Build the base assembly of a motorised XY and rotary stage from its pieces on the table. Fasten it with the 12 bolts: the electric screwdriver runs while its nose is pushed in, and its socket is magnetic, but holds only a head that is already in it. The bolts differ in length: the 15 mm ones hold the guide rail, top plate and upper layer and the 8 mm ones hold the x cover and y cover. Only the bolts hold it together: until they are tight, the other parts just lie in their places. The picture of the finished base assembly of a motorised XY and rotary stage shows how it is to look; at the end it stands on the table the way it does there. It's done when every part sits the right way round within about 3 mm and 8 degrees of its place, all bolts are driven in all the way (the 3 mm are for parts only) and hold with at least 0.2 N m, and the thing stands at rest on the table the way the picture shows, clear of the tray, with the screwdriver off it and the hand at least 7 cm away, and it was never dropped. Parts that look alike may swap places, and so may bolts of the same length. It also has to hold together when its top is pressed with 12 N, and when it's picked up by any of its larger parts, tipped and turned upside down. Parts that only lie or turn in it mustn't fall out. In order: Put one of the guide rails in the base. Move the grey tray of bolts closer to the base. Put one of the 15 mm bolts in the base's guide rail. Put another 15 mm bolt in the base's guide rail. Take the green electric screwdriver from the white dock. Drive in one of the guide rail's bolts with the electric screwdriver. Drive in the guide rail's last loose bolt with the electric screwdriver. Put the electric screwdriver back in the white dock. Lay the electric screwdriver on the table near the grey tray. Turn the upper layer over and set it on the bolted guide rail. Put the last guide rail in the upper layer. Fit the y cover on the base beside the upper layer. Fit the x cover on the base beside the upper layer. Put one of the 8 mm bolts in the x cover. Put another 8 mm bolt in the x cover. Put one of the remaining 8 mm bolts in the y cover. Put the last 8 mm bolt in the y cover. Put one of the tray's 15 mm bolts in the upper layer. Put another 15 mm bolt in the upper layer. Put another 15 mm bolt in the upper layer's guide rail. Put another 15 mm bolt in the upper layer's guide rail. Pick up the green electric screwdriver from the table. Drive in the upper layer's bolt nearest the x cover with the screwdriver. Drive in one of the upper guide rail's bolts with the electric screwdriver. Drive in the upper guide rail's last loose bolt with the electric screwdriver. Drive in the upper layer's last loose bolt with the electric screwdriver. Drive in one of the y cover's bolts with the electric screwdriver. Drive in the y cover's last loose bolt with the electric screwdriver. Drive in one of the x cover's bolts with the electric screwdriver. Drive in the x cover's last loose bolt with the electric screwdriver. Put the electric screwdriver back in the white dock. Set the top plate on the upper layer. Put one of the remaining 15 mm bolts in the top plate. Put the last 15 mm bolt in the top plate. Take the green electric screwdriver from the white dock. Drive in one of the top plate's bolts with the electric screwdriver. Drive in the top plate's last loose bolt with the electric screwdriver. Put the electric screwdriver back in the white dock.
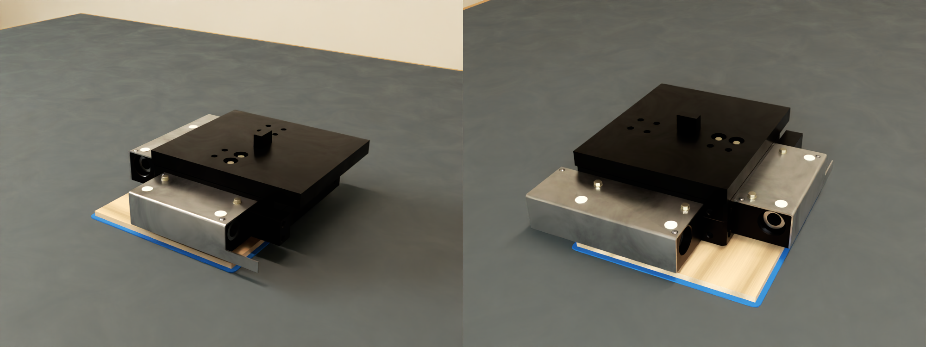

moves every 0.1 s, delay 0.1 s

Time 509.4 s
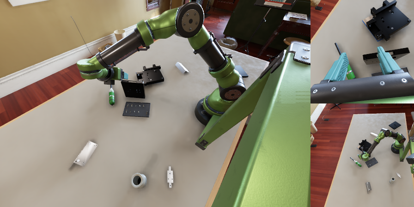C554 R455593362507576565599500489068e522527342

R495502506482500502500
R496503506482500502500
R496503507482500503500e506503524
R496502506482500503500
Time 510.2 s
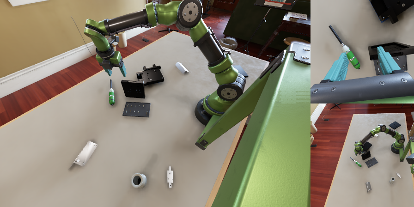C554 R451595367502598519599500489068e527529358

R497503506482500502500
R498502505482500502500
R499502504482500502500
R500502505482500502500
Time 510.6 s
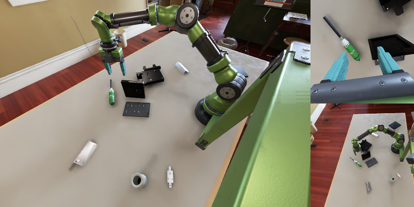C554 R450596370499600491599500489068e528534367

R500503505482500503500
R501504505482500503500
R503504504482500502500
R504504503482500502500
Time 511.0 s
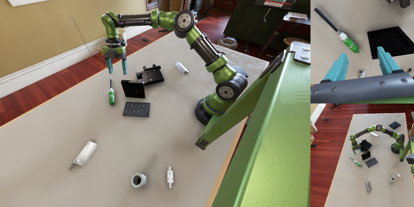C554 R451598372495592461599501489068e529543377

R507506502482500502500
R512511500483500501500
R518515498484500501500e519515524
R525519494487500502500
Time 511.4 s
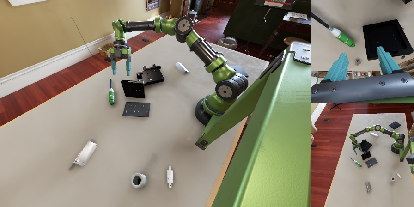C554 R455602372494580441599500489068e531548383

R530522492490500501500
R530523490494500500500
R526522491497500500500
R518516493498500500500
